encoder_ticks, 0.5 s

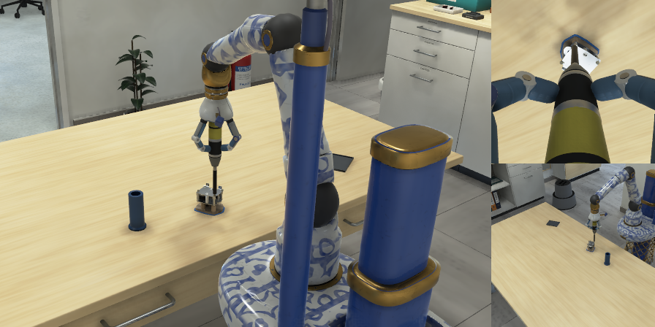R joints 6 16 -2 102 0 61 -38, 488 -59 198, 1 -1 -100, 87 50 0, 29, tips 0 -22 132, 22 13 132, -17 9 132. Torso joints 455. Base. Camera -744 821 884, 70 -56 -43, -61 -79 3
2118,2228,2028,3211,2050,2747,1617,29,0,-22,132,22,13,132,-17,9,132,455,0,0,2048

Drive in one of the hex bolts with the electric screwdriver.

2119,2231,2027,3215,2050,2739,1615,14,0,-8,123,3,0,117,3,-4,114,455,0,0,2048
